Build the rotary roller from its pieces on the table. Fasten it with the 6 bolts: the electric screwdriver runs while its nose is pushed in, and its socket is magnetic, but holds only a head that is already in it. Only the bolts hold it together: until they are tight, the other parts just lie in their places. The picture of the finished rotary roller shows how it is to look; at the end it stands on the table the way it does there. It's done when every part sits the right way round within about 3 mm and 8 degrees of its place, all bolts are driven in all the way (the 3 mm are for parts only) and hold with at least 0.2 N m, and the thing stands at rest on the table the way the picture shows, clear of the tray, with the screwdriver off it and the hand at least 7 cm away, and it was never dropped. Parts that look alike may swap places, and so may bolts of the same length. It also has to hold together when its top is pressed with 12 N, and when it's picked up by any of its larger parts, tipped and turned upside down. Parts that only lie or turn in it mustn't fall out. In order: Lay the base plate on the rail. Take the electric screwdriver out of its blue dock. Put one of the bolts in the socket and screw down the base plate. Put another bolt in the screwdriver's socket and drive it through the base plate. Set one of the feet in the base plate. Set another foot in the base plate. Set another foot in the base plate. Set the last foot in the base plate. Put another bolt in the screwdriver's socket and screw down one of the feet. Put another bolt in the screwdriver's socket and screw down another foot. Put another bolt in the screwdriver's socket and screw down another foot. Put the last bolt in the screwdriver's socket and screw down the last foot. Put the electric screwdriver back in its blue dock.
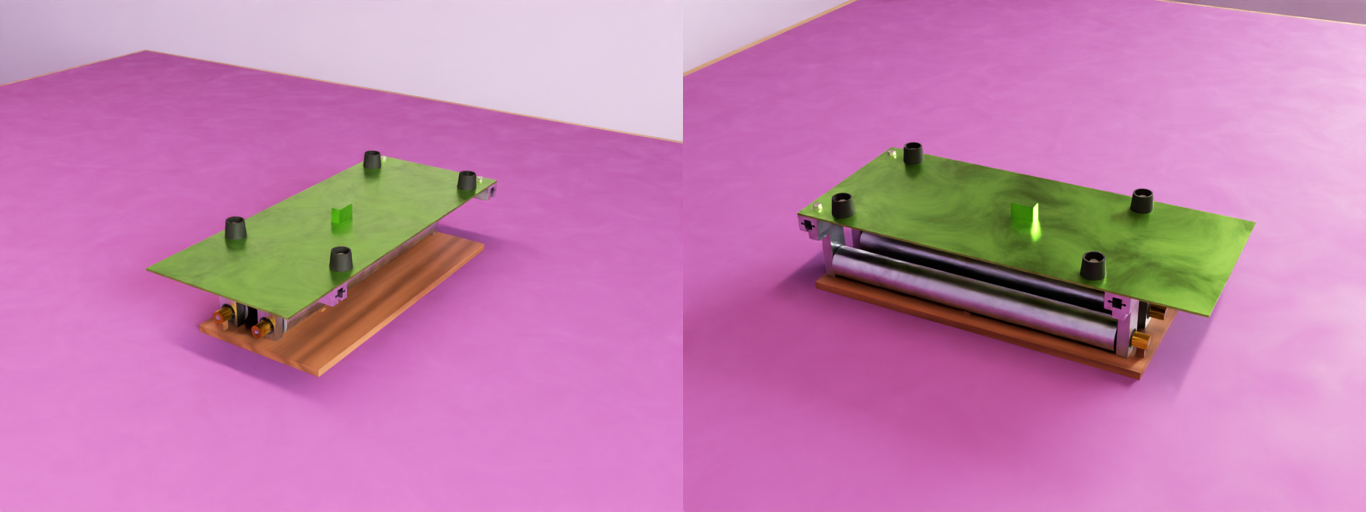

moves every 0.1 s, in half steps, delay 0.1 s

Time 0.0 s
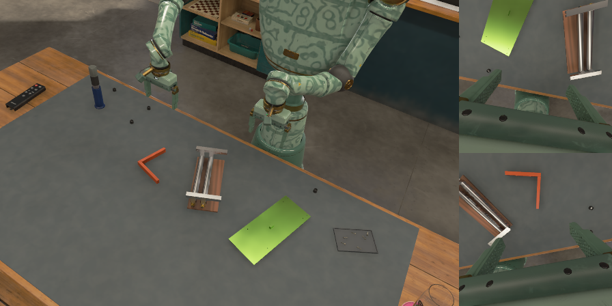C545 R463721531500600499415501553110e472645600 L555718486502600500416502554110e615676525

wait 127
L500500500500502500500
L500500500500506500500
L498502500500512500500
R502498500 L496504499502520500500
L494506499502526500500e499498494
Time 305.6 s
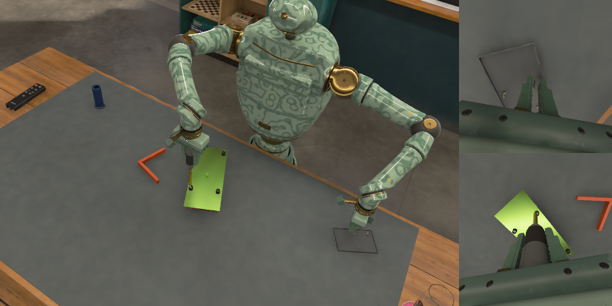C545 R494733470502600501416501554033e479669541 L641787445500600498549502587011e688696490

hold
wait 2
R501500504
R505508509
R504512513
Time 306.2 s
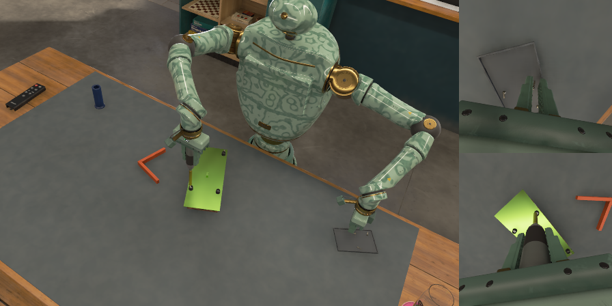C545 R495733470502600500416501554033e478669541 L641787445500600498549502587011e688696490

R504512511
R503508509
R501504504
R502502502
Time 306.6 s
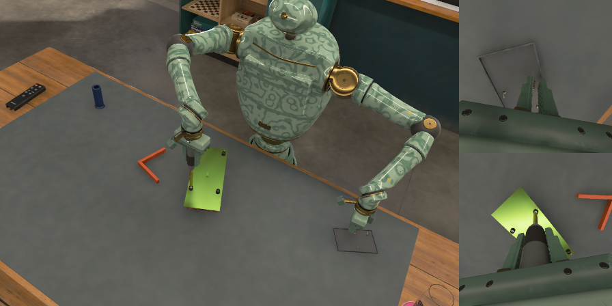C545 R495736472502600501416501554033e477670542 L641787445500600498549502587011e688696490

hold
R500500502
R500500502
R500502502
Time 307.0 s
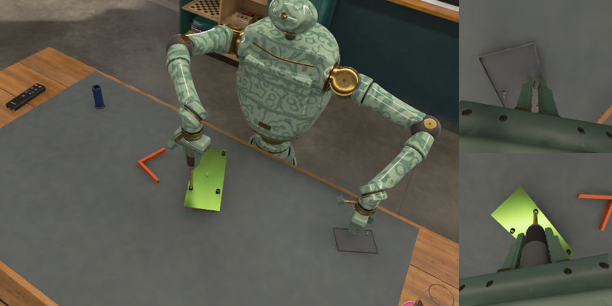C545 R495737472502600501416501554033e477670542 L641787445500600498549502587011e688696490

hold
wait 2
R500500500
hold
hold
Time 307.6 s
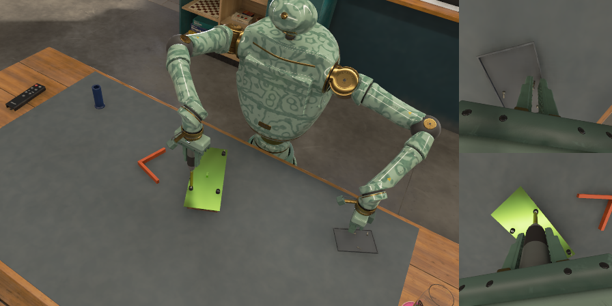C545 R495737472502600501416501554033e477670542 L641787446500600498549502587011e688696490

hold
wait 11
Re478558500
hold
R496500501
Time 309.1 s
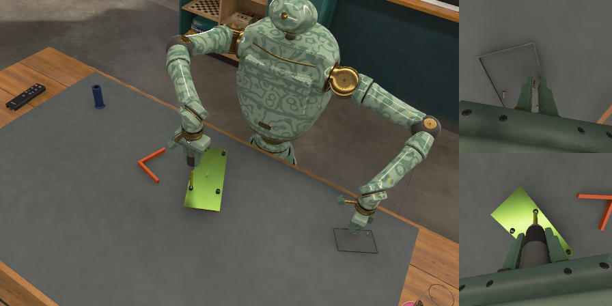C545 R496737472502600501415501553033e475674542 L641787446500600498549502587011e688697490

hold
hold
hold
hold
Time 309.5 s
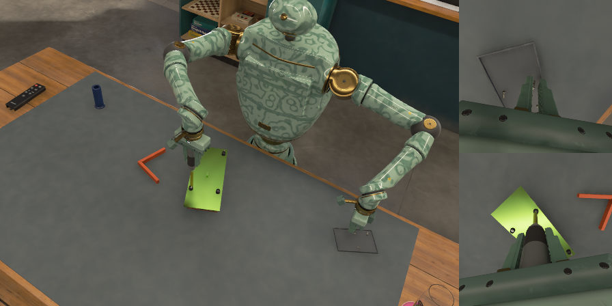C545 R496737472502600500416502554033e474677542 L641787446500600498549502587011e689697490

hold
R498498500
R496494499
hold
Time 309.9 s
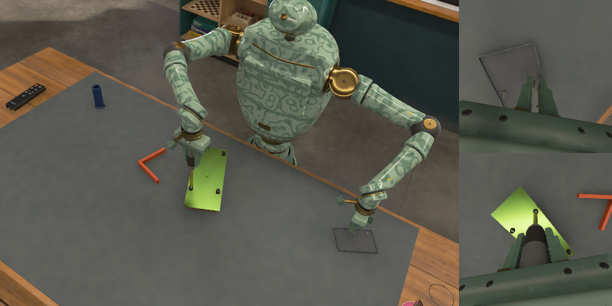C545 R495737472502600501416501554033e474677542 L641787446500600498549502587011e689697490

R500496502
hold
R500500502
R500502500
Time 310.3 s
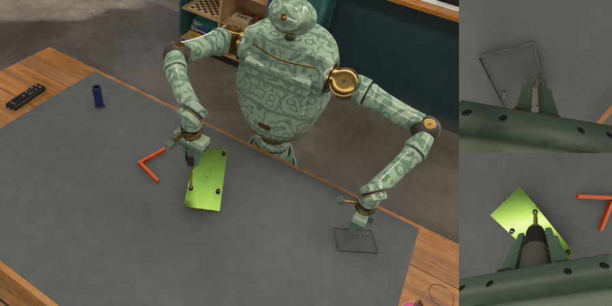C545 R495736472502600501416501554033e474677542 L641787445500600498549502587011e689697490

R500502500
R500502502
R502500502
hold
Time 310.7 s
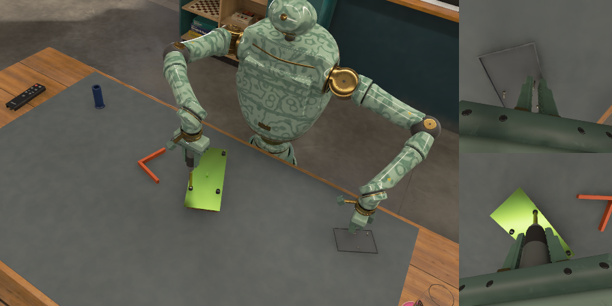C545 R495737472502600501416501554033e474678542 L641787445500600498549502587011e689697490

R502500500
hold
R500502502
R500502502
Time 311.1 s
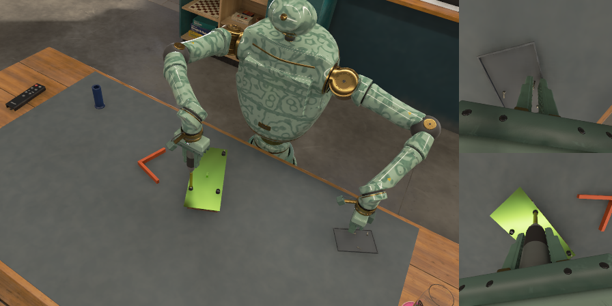C545 R495738472502600501416501554033e474678542 L641787445500600498549502587011e689697490

R500502502
hold
R500500502
R500502502
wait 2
R500500500
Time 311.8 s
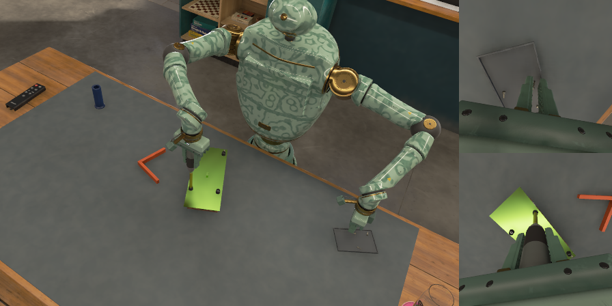C545 R495739472502600500416501554033e473678542 L641787446500600498549502587011e689697490

hold
hold
hold
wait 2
Re496528499
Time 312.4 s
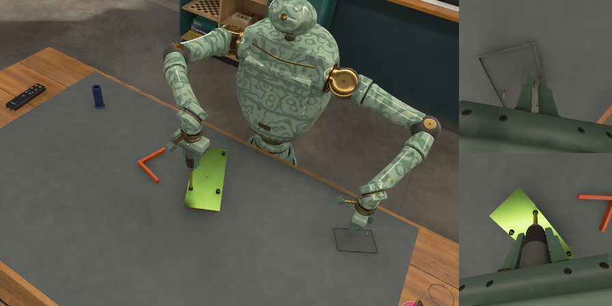C545 R495739472502600501416501554033e474678542 L641787446500600498549502587011e689697490

hold
hold
hold
hold
hold
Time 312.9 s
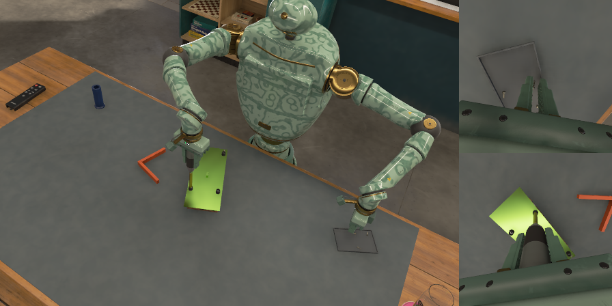C545 R495739472502600501416501554033e473682542 L641787446500600498549502587011e688697490

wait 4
R502500500
hold
R504500501
hold
R504498501
R504498501
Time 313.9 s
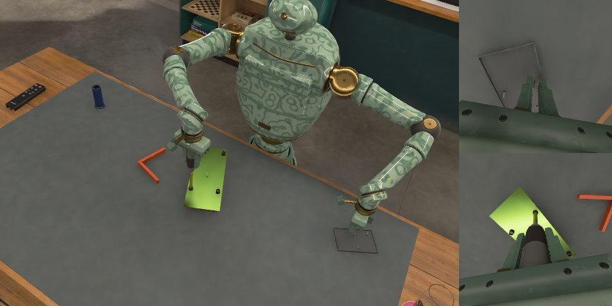C545 R495739472501600501416501554033e473682542 L641787446500600498549502587011e688697490

hold
R504498501500500500500
R504500501
R504500501
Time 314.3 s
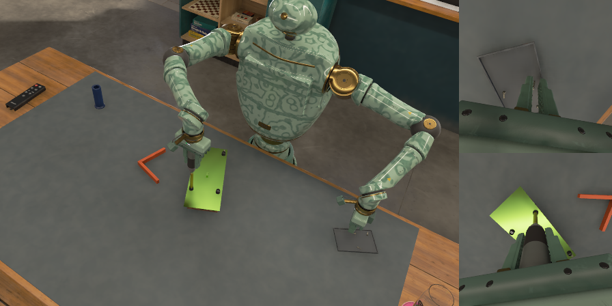C545 R496739472501600501416500554033e474682542 L641787445500600498549502587011e688697490

R504500501
hold
hold
hold
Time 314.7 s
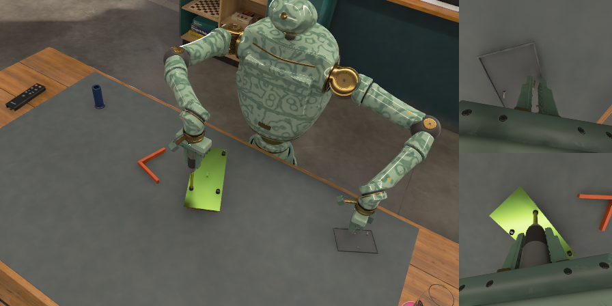C545 R496739472500600501416500554033e474682541 L641787446500600498549502587011e688697490

hold
hold
hold
Re496512501
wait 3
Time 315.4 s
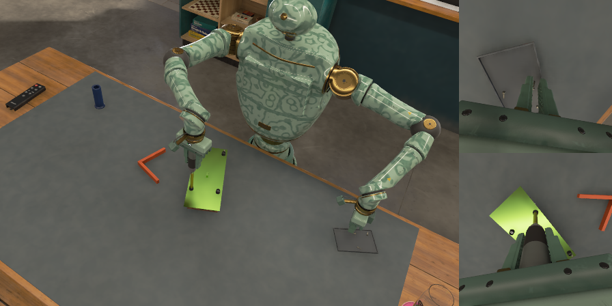C545 R496739472500600501416500554033e474683541 L641787446500600498549502587011e688697490

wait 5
R500502502
R496506501
hold
R498506502
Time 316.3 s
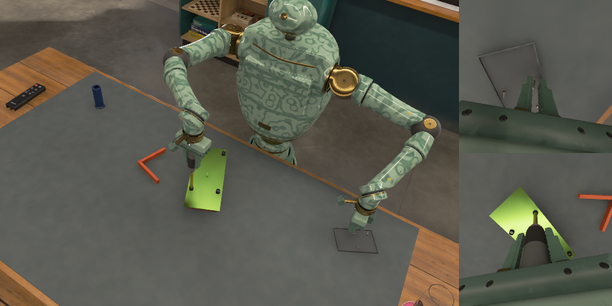C545 R496739472501600501416500554033e473683542 L641787446500600498549502587011e689697490

R500506502
R500508502
hold
R500508500
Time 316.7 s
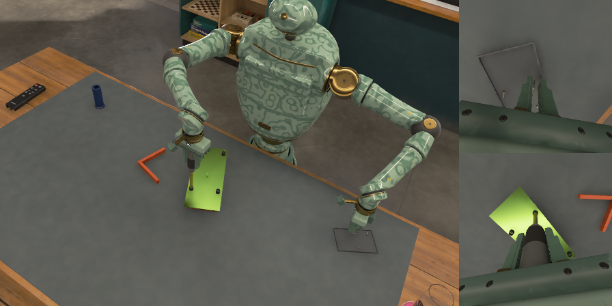C545 R496739472501600500416501554033e473683542 L641787446500600498549502587011e689697490

hold
hold
R500506502
hold
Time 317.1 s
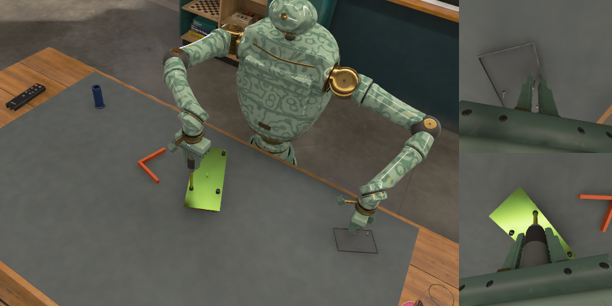C545 R496740472501600501416501554033e473684542 L641787446500600498549502587011e688697490

hold
hold
R500508502
hold
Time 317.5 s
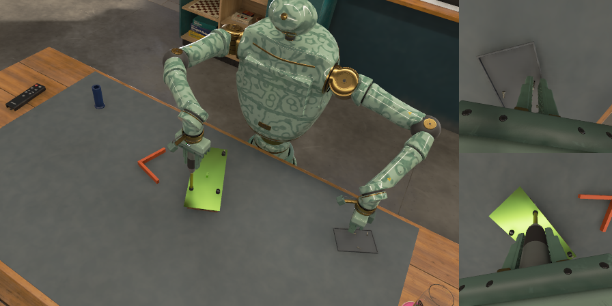C545 R496740472501600501416501554033e473684542 L641787446500600498549502587011e688697490

R500508502
R500508500
R500510500
hold
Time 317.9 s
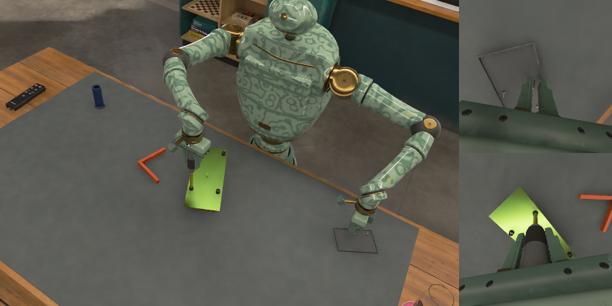C545 R496740472501600501416501554033e473684542 L641787446500600498549502587011e688697490

R500508502
R500508502
hold
R500510502
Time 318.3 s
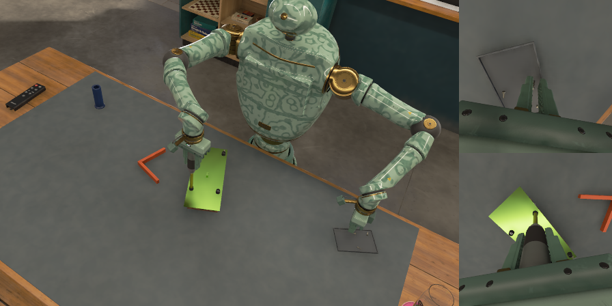C545 R496740472501600500416501554033e473684542 L641787446500600498549502587011e688697490

hold
hold
hold
hold
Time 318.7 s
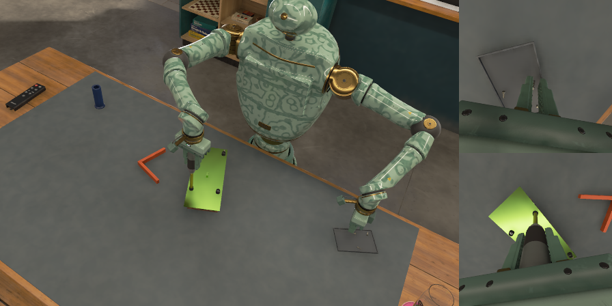C545 R496740472501600500416501554033e473684542 L641787446500600498549502587011e688697490

hold
hold
R500510500
hold
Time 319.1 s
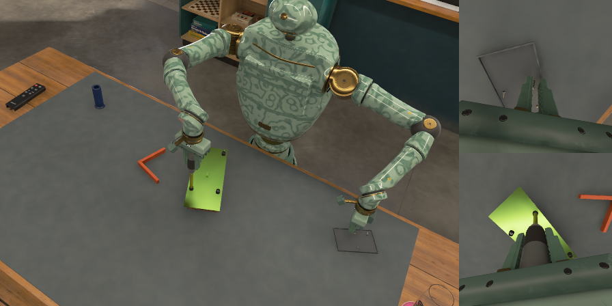C545 R496740472501600500416501554033e473684542 L641787446500600498549502587011e688697490

hold
hold
hold
hold
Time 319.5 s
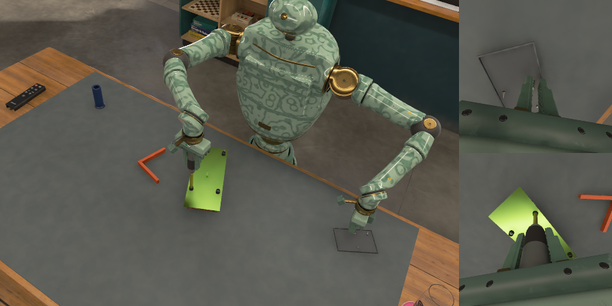C545 R496741472501600501416500554033e473684542 L641787446500600498549502587011e688697490

hold
R500510502
hold
hold
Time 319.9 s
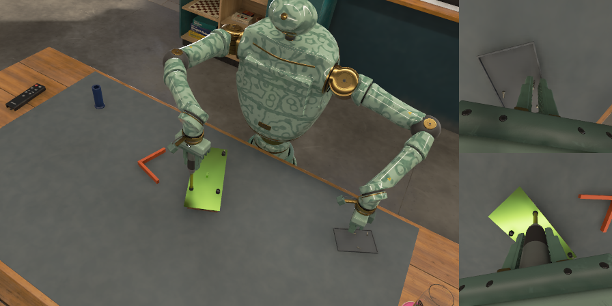C545 R496741472501600501416501554033e473684542 L641787446500600498549502587011e688697490

hold
hold
hold
hold
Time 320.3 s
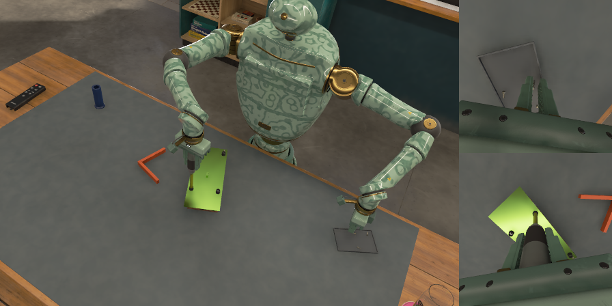C545 R496741472501600501416501554033e473684542 L641787446500600498549502587011e688697490

hold
hold
R500510502
hold
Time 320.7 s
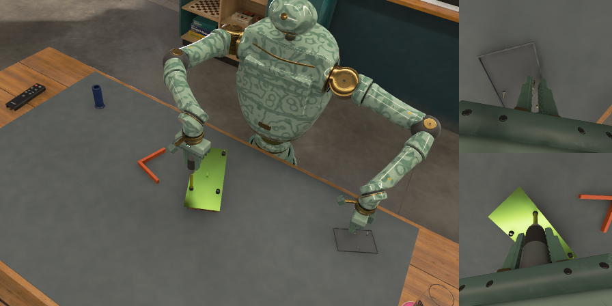C545 R496741472501600501416501554033e473684542 L641787446500600498549502587011e688697490

hold
hold
hold
hold
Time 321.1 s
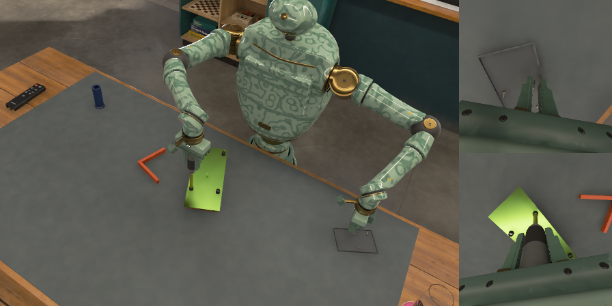C545 R496741472501600500416501554033e473684542 L641787446500600498549502587011e688697490

hold
hold
R500510500
hold
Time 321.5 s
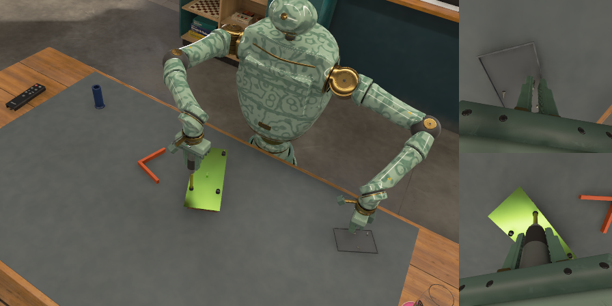C545 R496741472501600500415501553033e473684542 L641787446500600498549502587011e689697490

hold
R500510502
hold
L502500498
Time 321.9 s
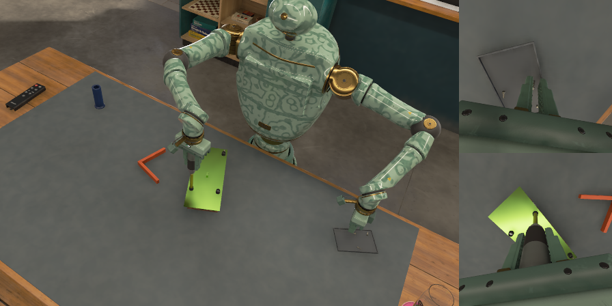C545 R496741472501600500416501554033e473684542 L641787446500600498549502587011e688697490

L505500497
L505502495
L507502495
L507502495
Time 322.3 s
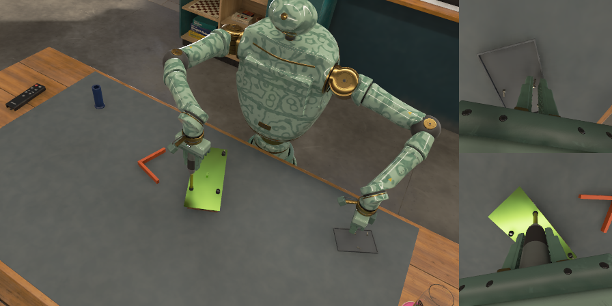C545 R496741472501600500416501554033e473684542 L642787445500600498549502587011e688697490

L509502495
L507504497
L507504497
L507504495
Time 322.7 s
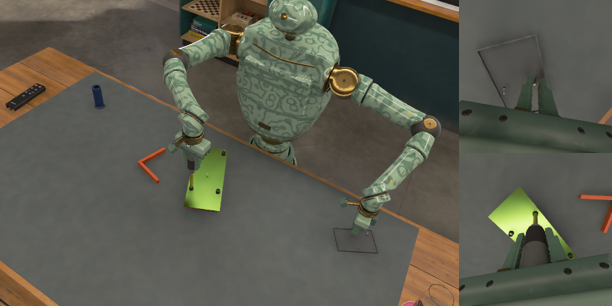C545 R496741472501600500416501554033e473684542 L644788444500600498549502587011e689697490

L509504495
L509502495
L509502495
L509502495
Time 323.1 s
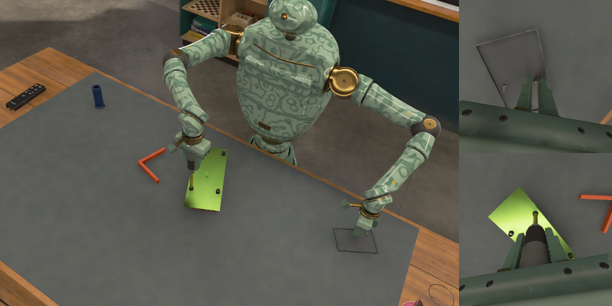C545 R496741472501600500416501554033e473684542 L646789443500600498549502587011e689697490

L509504497
L509504497
L507506497
L504508499
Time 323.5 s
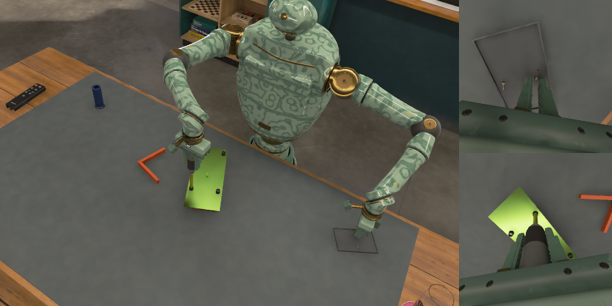C545 R496741472501600500416501554033e473684542 L647789442500600498549502587011e689697490

L500508498
L500508498
L498508500
L498508500
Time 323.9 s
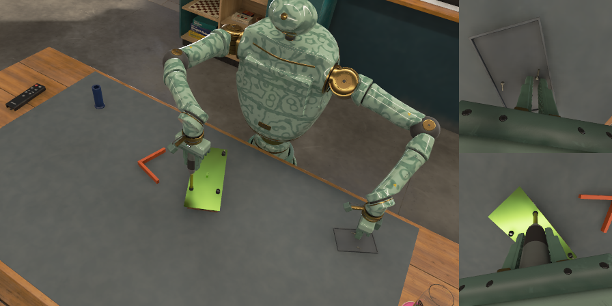C545 R496741472501600500416501554033e473684542 L648791442500600498549502587011e688698490

L500500500
hold
hold
hold
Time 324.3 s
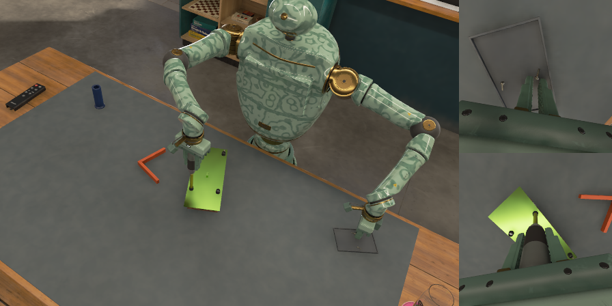C545 R496741472501600501416501554033e473684542 L648791442500600498549502587011e688697490

hold
hold
L498500500500500500489
hold
